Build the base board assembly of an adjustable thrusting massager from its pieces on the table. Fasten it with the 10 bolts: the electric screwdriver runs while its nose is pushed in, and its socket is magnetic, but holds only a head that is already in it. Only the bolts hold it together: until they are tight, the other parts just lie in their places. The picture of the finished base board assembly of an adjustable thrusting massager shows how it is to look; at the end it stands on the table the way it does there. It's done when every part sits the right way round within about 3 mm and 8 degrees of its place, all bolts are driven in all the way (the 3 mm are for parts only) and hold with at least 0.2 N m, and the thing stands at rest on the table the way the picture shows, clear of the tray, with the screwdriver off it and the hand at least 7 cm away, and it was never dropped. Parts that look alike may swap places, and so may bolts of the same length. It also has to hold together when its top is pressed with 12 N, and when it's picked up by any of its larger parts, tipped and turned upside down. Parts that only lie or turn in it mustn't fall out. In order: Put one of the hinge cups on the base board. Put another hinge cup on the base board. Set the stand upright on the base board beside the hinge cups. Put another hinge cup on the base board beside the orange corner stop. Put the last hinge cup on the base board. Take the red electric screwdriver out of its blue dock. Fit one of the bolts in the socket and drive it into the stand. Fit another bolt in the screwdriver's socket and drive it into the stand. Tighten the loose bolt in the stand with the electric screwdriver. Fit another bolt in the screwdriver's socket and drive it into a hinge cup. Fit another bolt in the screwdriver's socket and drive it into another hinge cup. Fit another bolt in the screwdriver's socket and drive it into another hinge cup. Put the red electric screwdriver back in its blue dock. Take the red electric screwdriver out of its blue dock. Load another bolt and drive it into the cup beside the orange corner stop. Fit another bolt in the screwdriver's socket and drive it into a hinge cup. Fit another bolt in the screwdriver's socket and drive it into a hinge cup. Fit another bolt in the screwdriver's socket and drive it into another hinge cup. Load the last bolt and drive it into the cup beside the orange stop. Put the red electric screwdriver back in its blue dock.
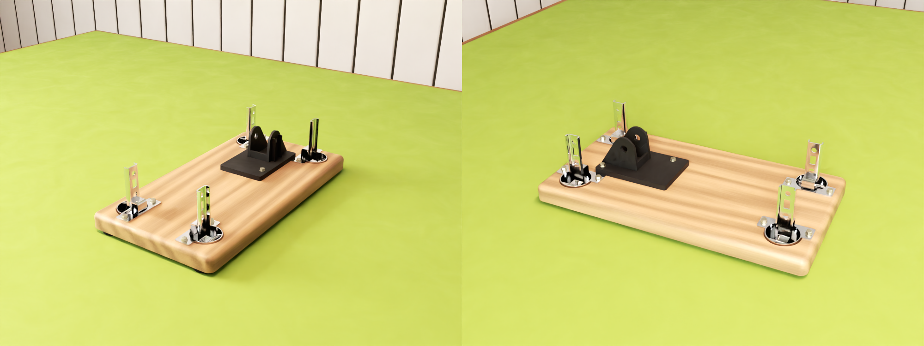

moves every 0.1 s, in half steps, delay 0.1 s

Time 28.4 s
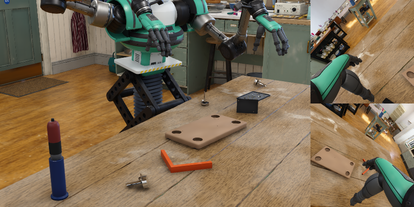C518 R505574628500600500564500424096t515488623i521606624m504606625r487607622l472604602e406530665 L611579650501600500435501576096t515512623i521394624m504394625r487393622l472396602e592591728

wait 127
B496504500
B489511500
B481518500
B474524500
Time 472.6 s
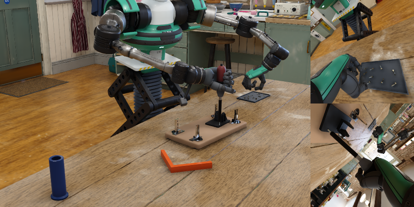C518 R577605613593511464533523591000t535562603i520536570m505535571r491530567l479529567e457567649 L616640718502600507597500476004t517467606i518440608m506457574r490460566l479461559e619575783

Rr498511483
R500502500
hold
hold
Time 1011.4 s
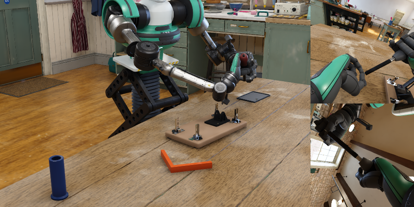C518 R605589651597476507480442579000t535563603i520537570m505535570r491531566l479529564e494586662 L597619679478561424404500528000t518459606i519447607m507456565r490458558l478459552e587615805

hold
Rl500510484
hold
L500498500t501498499i500502499
Lm500500501r500500501l500500501
L500500504t501499499i500501499m499500502r500501502l500501502
Rm501508488 L499504507m499501503r500501503
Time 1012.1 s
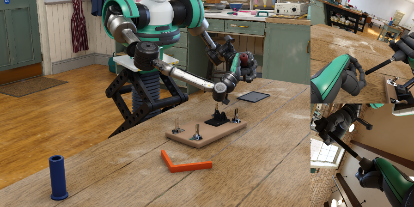C518 R605590652597476507480442579000t535563603i520537570m505535570r491531566l479529564e494586662 L597619679479561423404500527000t518459606i519447608m507456565r490458558l478459553e587615805

L501506511m500501503l501501502
L502508512t500499500r500500502e503494514
Ri500508488 L502508512m500500502l501500502
L501508511r500500501
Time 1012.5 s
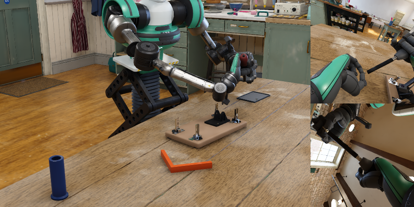C518 R605590652597475506480442579000t535563603i520537570m506535570r491531566l479529564e494586662 L598620682479561423404501527000t518459606i519447607m507457569r490459561l479460555e587614807

Rm500508488 L501504506l500500501
L501502502m500500501r500501501
Ri501508487
Li500500501
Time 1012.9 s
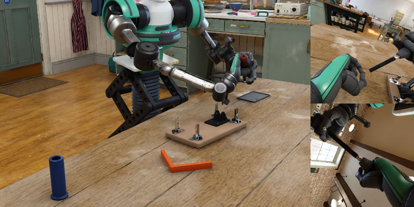C518 R605590652597475506480442579000t535563603i519537570m506535570r491531566l479529564e494586662 L598622683479561423404501527000t518459606i519447607m506457570r490459562l479460556e587614809

Rm499508488
hold
Li500501499m500500501
hold
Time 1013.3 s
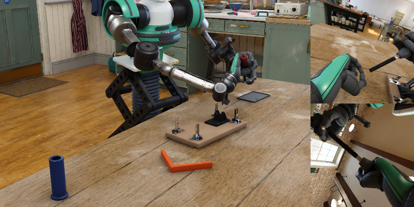C518 R605590652597475506480442579000t535563603i520537570m505535570r491531566l479529564e494586662 L598622682479561423404501527000t518459606i519446608m506457570r490460563l479460556e587614809

Ll500500501
hold
hold
Ri502507487 Li500501500
